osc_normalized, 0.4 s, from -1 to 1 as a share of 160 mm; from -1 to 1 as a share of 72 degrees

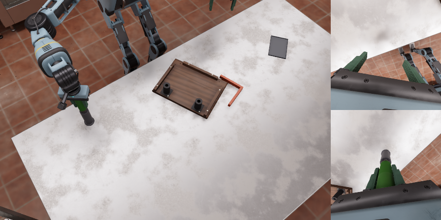R 519 -572 919, -1 2 -100, -62 -79 -1, 33. L 427 286 945, 0 0 -100, -56 -83 0, 100. Base. Camera 1213 -628 1961, -39 28 -88, 57 82 1

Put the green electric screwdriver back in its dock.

[-0.001, 0.001, -0.014, 0.002, 0.002, 0.000, -0.05, 0.000, 0.000, 0.000, 0.000, 0.000, 0.000, -0.82, 0.000, 0.000, 0.000]
